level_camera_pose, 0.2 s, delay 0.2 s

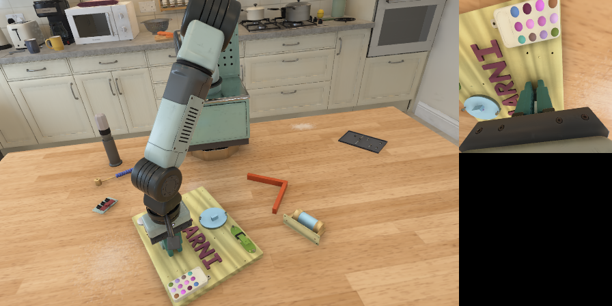R -171 547 446, -4 100 8, -85 0 -53, 12. Camera 575, -4 54 84, 100 7 0
R457637362496600508415500447012

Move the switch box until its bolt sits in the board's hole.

R456627363496600507415500447012
